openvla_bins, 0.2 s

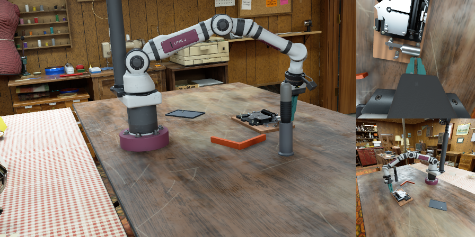R 404 -2 1560, -1 90 43, 90 -17 39, 6. Camera 450, -7 -97 -25

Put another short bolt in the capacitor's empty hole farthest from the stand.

128 130 129 128 128 128 20
